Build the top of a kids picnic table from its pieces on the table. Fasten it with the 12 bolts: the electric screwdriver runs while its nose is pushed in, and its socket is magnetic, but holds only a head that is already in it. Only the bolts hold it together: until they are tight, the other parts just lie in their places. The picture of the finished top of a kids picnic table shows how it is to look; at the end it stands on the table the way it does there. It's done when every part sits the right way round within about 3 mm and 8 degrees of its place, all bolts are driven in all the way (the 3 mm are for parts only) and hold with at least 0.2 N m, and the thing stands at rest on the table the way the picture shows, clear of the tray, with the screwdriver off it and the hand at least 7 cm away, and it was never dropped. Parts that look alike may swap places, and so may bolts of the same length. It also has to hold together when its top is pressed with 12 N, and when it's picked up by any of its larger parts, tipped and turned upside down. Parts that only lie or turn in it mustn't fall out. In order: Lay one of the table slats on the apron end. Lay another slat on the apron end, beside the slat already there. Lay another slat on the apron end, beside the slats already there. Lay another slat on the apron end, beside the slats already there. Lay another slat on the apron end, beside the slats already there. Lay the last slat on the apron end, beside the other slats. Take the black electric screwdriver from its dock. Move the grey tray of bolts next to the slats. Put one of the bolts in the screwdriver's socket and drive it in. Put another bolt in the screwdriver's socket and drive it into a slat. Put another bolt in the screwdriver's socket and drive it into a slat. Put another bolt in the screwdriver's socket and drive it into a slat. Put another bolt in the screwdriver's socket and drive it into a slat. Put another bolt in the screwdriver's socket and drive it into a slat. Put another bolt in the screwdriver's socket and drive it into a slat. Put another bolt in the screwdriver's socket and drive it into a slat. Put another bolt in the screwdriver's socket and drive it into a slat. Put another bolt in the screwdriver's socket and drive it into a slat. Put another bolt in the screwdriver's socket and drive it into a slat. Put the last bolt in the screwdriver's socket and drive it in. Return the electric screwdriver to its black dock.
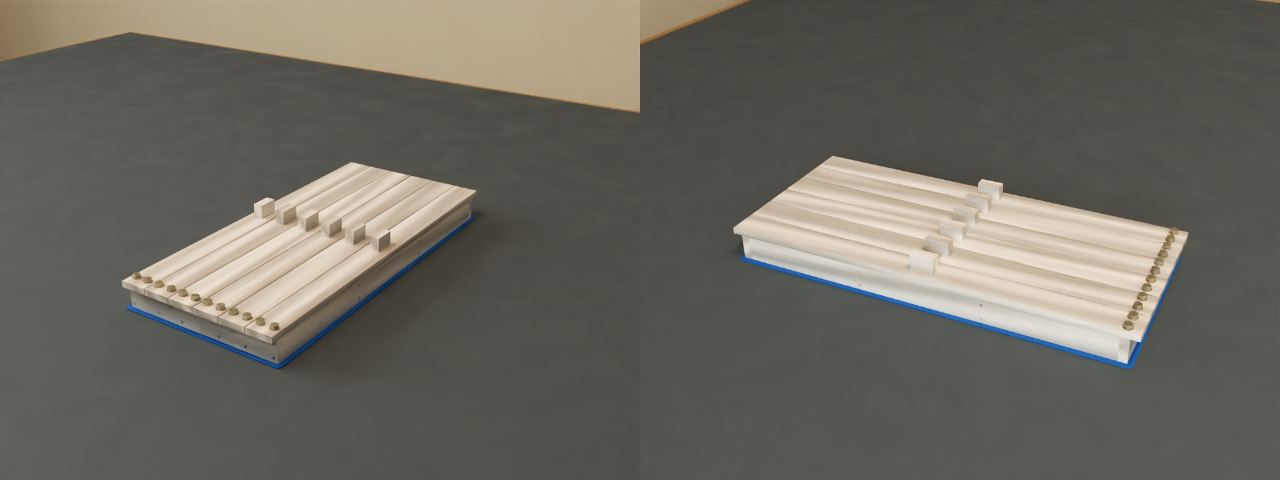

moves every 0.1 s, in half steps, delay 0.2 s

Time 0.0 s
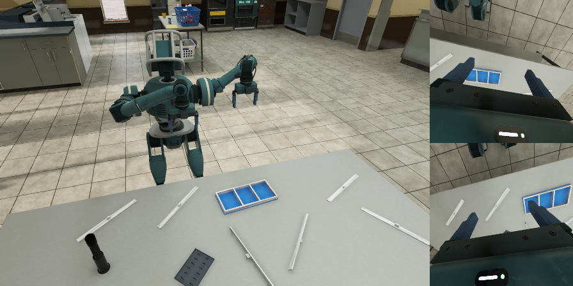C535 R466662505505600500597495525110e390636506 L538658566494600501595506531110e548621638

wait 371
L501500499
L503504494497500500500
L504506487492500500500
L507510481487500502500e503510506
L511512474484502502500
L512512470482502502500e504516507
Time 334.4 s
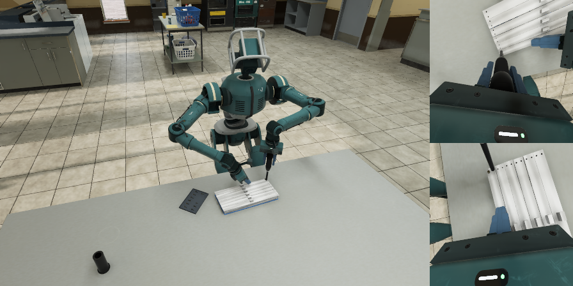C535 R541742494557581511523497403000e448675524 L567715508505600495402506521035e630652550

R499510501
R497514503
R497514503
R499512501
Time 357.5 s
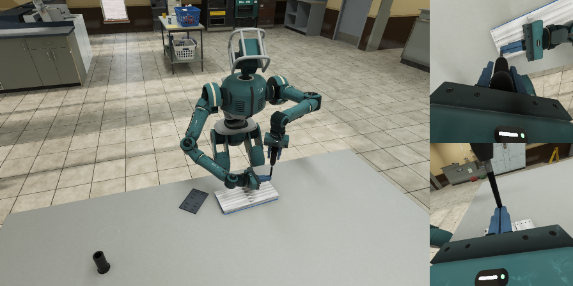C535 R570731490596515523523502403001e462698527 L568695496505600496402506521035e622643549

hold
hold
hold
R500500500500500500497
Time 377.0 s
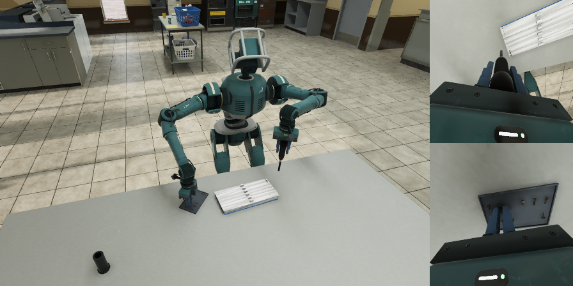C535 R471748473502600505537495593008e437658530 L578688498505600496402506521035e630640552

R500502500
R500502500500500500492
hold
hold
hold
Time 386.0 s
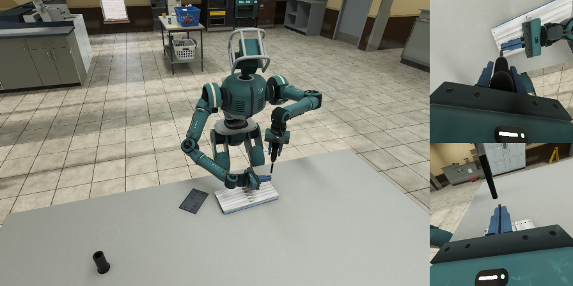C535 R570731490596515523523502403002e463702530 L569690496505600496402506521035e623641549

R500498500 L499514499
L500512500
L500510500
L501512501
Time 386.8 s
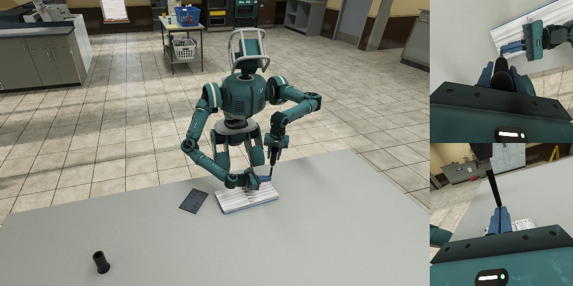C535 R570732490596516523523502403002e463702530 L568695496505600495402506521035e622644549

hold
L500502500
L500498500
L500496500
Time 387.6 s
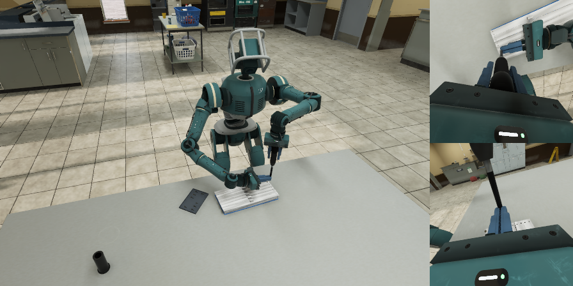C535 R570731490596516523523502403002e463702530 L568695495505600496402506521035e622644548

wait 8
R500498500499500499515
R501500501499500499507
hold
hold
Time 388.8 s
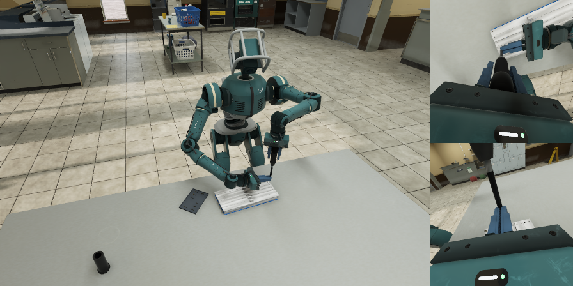C535 R570731490596515523523501403006e463702530 L568695495505600496402506521035e622644548

hold
L500498500
L500496500
L500494500
L500488500
R496500499e497492497 L500484500
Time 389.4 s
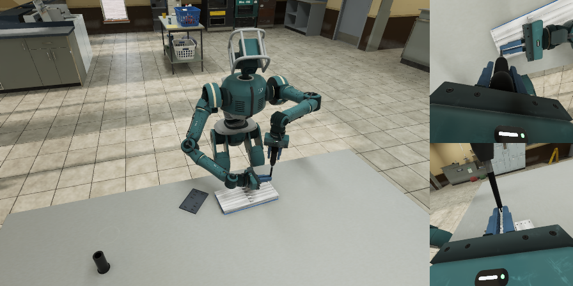C535 R570731490596515523523501403008e463702530 L568695495505600496402506521035e622644548

R490500496 L501482501
R477500492 L502492507
R464502491 L502508516
R457504490499500507500 L502528524
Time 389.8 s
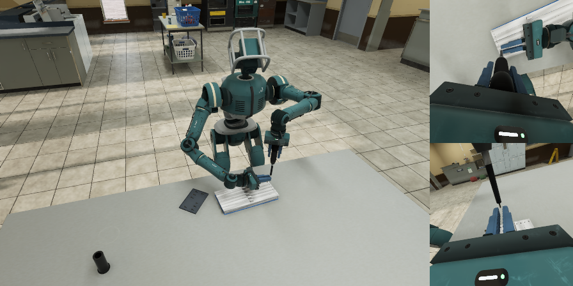C535 R569731490596515523523501403008e463701529 L568692496505600496402506521035e622642549

R453506491496500516493 L502544530
R455510496491500530500 L502550527
R458516501487500546500 L503548520
R462518505484498554500 L502538513
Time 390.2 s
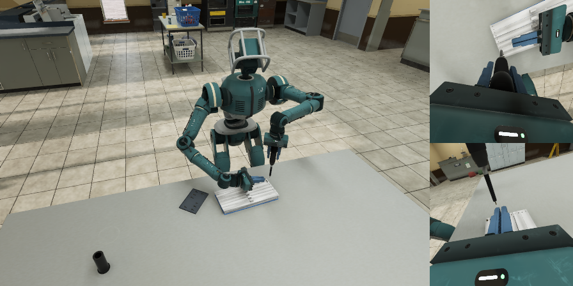C535 R559732487595523522523501403000e457698530 L569699501505600496402506521035e626645550

R462522508483498561500 L500524506
R462524508482500560500 L499512501
R465524505484500554500
R472528504488500541500
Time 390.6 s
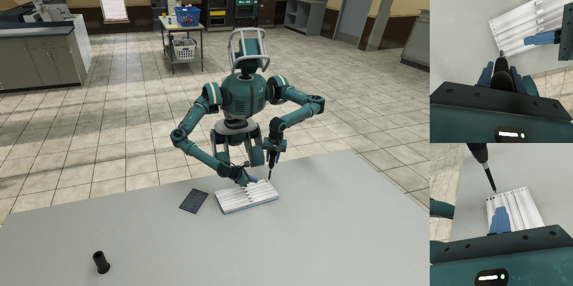C535 R549735488577561518523499403000e450685526 L569707503505600496402506521035e628649550

R482532502491500530500
R490530502495500517500
R496520502
R499514501
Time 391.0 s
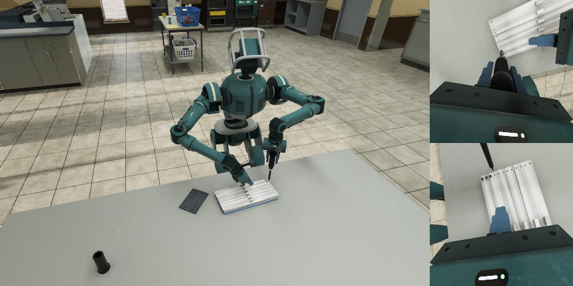C535 R543740489558581511524497403000e451677523 L569707503505600496402506521035e628649550

R500506500
hold
hold
hold
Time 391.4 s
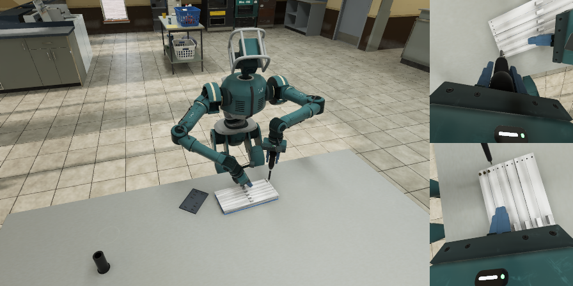C535 R543742489557581511524497403000e452677523 L569707503505600496402506521035e628649550

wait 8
L500500500
L500506500
L500512500e500500500
L500518500
L499518501
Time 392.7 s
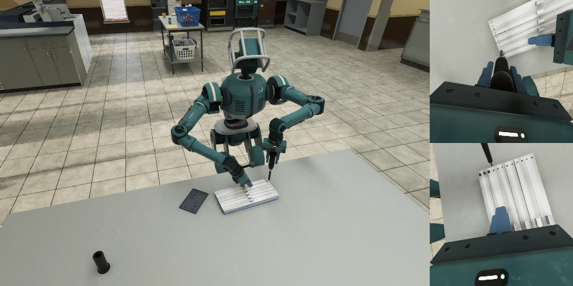C535 R543742489557581511524497403000e452677523 L569708503505600496402506521035e628649550

L500516503
L500510500
L500506500
hold
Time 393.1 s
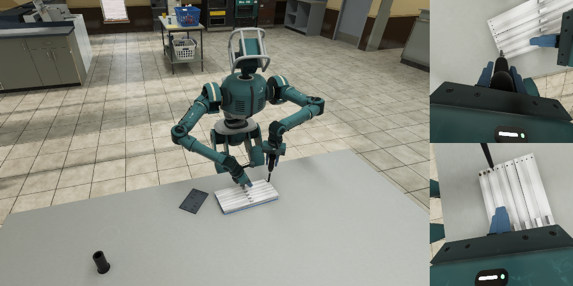C535 R543742489557581511524497403000e452677523 L569712503505600496402506521035e628650550

L500500500
hold
hold
hold
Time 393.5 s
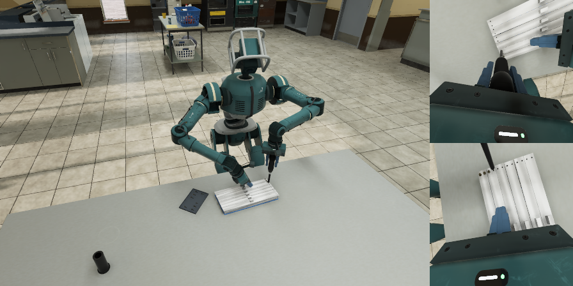C535 R543742489557581511524497403000e452677523 L569713503505600496402506521035e628651550

hold
hold
L500500500
L500502500
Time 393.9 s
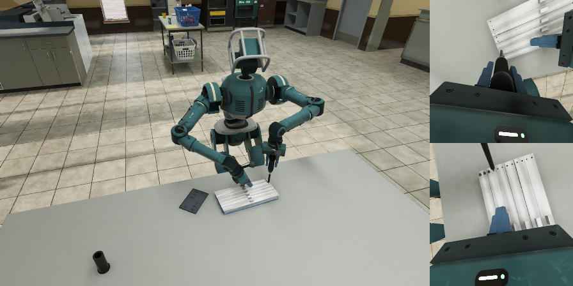C535 R543742489557581511524497403000e452677523 L569713503505600496402506521035e628651550

L500506500
L499508501
L500510503
L500516503
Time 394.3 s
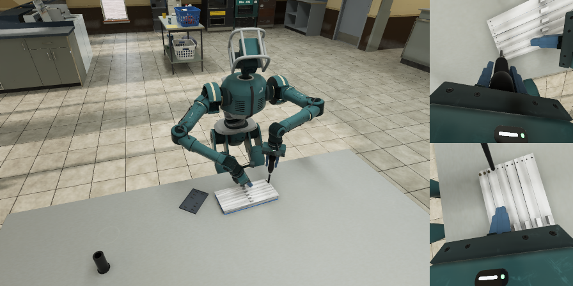C535 R543742489557581511524497403000e452677523 L569714503505600496402506521035e628652550

L501516501
hold
R500502500
R500504500 L501512501
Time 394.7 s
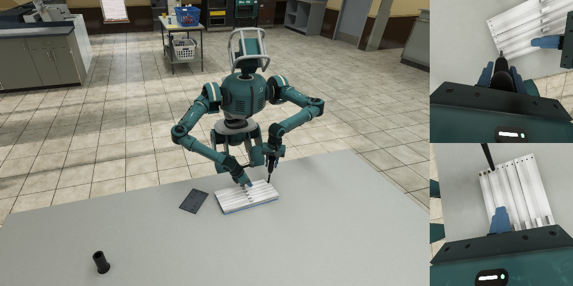C535 R543742489557581511524497403000e452677523 L569715503505600495402506521035e628652550

R499510501
R497514503
R497514503
R497512500
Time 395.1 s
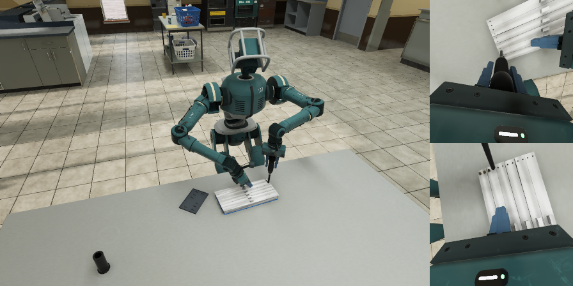C535 R543744489557581511524497403000e452677523 L569715503505600495402506521035e628652550

R497508500 L501512501
R497510500
hold
L501512501
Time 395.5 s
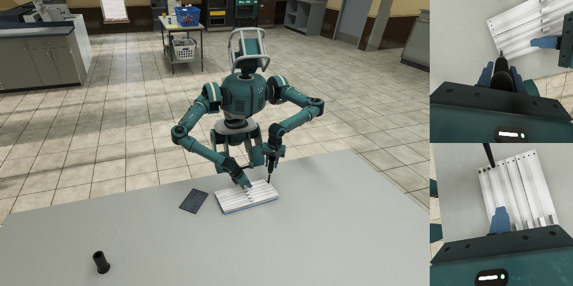C535 R542745489557581511524496403000e451678523 L569715503505600495402506520035e628652550

hold
hold
hold
L500512500
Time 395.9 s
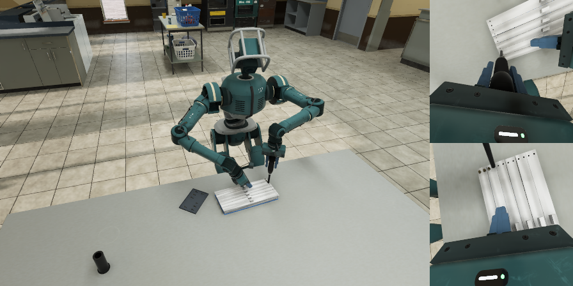C535 R542745489558581511524496403000e451678523 L569715503505600495402506520035e628652550

hold
L501512501
L501512501
hold
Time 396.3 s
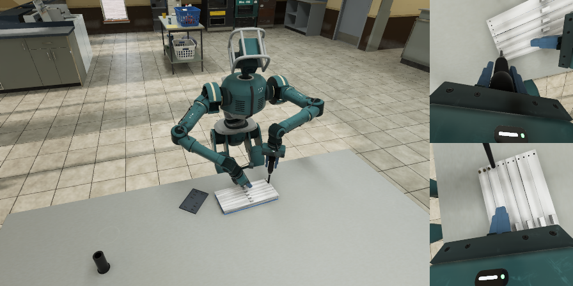C535 R542745489558581511524496403000e451678523 L569715503505600495402506520035e628652550

hold
hold
L500514500
hold
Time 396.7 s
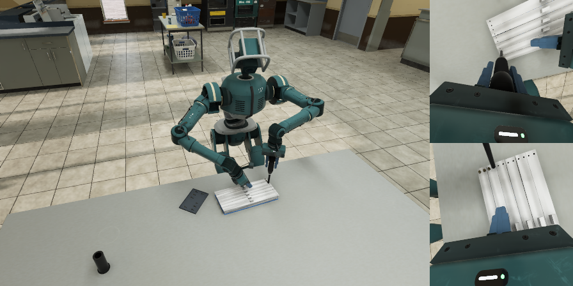C535 R542745489558581511524496403000e451678523 L569715503505600495402506520035e628652550

hold
L501512501
hold
hold
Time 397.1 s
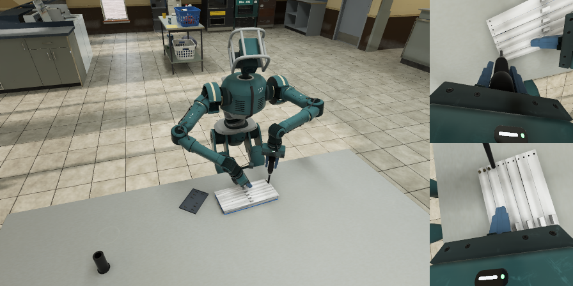C535 R542745489558581511524496403000e451678523 L569715503505600495402506521035e628653550

hold
hold
hold
hold
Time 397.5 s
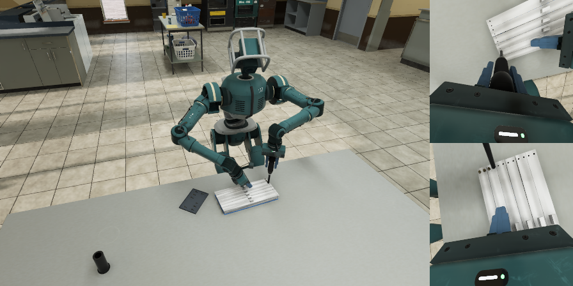C535 R542745489558581511524496403000e451678523 L569715503505600495402506520035e628653550

hold
hold
hold
hold
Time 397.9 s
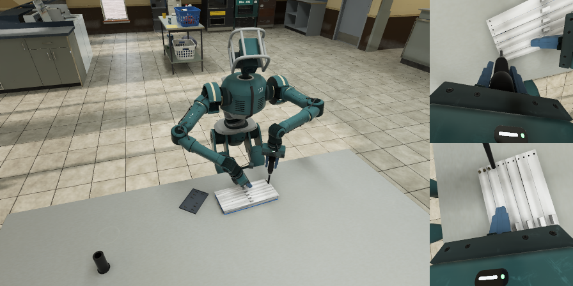C535 R542745489558581511524496403000e451678523 L569716503505600495402506520035e628653550

hold
hold
hold
hold
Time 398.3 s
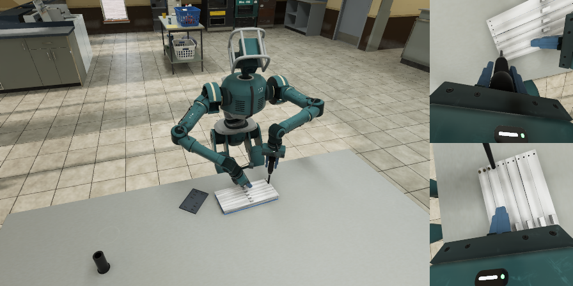C535 R542745489558581511524496403000e451678523 L569716503505600495402506520035e628653550

hold
hold
hold
hold
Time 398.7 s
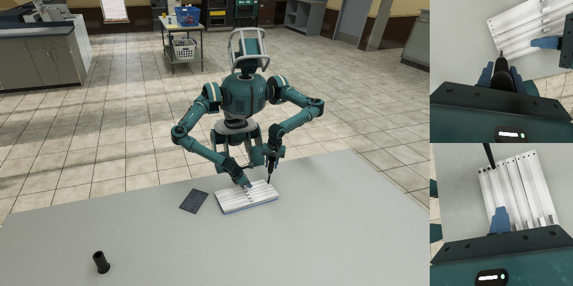C535 R542745489558581511524496403000e451678523 L569716503505600495402506520035e628653550

hold
hold
hold
hold
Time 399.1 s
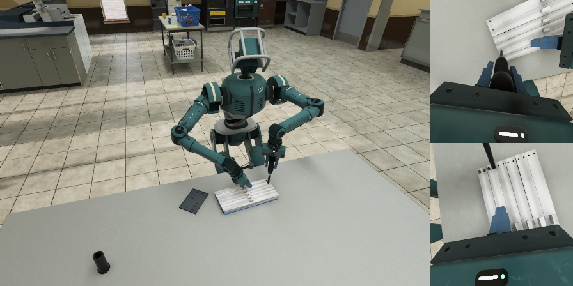C535 R542745489558581511524496403000e451678523 L569716503505600495402506520035e628653550

hold
hold
hold
hold
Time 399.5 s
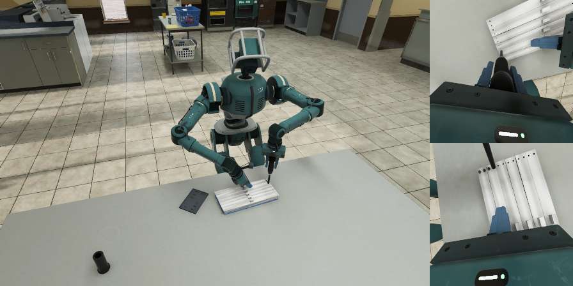C535 R542745489558581511524496403000e451678523 L569716503505600495402506520035e628653550

hold
hold
hold
hold
